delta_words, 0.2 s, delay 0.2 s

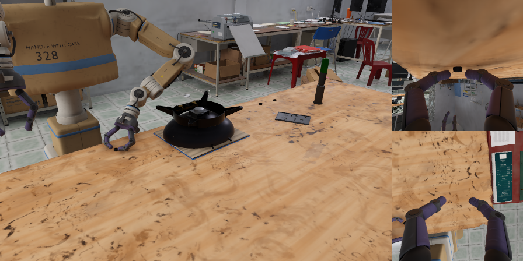R -471 322 690, 15 94 -30, -90 0 -45, 46, tips 0 -31 146, 0 31 147. L -305 536 950, -31 62 -72, 92 1 -39, 25, tips 0 21 130, 0 -20 131. Base. Camera 542, 0 43 90, 100 0 0

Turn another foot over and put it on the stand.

R right 0 tipaway 0 open 1i500500500 L left 2 up 46 away 2 tipaway 14 cw 1 tipright 5 close 2t500499500i500501500 B500500500
